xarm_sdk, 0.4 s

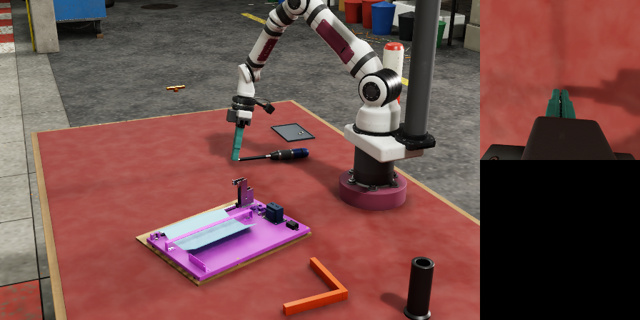R 259 -328 786, 25 15 -96, -12 -98 -18, 2. Camera 795 1218 1456, -31 -87 -38, -94 34 -2
arm.set_servo_cartesian([258.9, -327.6, 786.2, -169.4, -12.9, -9.3])
arm.set_gripper_position(20)

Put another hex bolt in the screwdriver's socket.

arm.set_servo_cartesian([255.4, -330.1, 785.0, -154.6, -12.3, -12.6])
arm.set_gripper_position(0)
